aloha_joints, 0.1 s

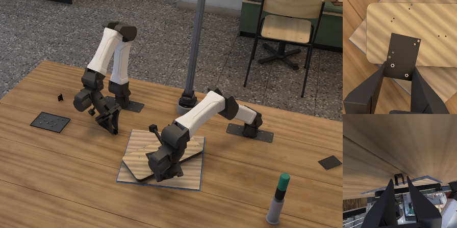R joints -13 -15 147 46 45 -86, 255 -254 16, 19 68 -71, -96 27 1, 27. L joints 26 51 48 82 67 67, 422 9 79, -19 -34 -92, -68 73 -13, 51. Camera 1355 363 1150, -73 -24 -64, -32 95 1
[0.454, 0.882, 0.846, 1.439, 1.175, 1.174, 0.68, -0.230, -0.269, 2.567, 0.803, 0.787, -1.504, 0.36]

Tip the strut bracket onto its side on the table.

[0.440, 0.943, 0.792, 1.473, 1.208, 1.283, 0.54, -0.230, -0.269, 2.567, 0.803, 0.787, -1.504, 0.36]
